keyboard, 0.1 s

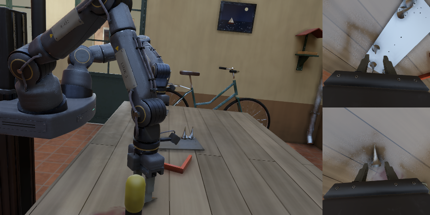R -17 376 581, 0 100 0, 58 0 -82, 46. L 4 314 1083, -1 100 0, 62 0 -79, 39. Base. Camera 415, 2 23 97, 100 -9 0

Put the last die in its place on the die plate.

R> f5
